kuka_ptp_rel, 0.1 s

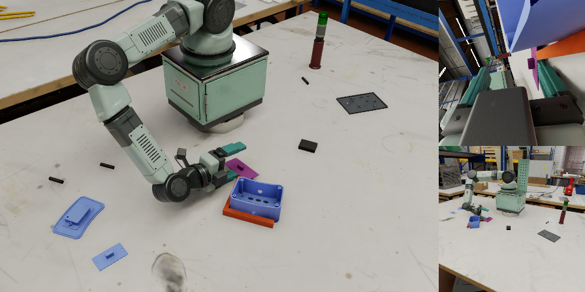R joints 82 88 36 100 0 69 -54, 256 -129 57, -3 98 -18, 1 -17 -98, 80. Camera 875 -688 816, -59 48 -65, 63 78 0

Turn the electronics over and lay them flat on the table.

PTP_REL {A1 0.02, A2 -0.01, A3 -0.01, A4 -0.12, A5 -0.01, A6 0.15, A7 -0.01}
